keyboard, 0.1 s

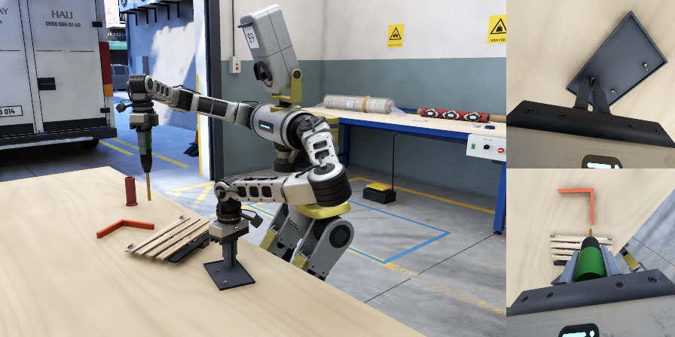R -350 265 1338, 0 100 0, 15 0 99, 37. L -68 529 1066, 0 100 0, -64 0 -77, 9. Base. Camera 1306, 0 24 97, 100 1 0

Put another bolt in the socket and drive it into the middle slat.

R> x37 L> f1
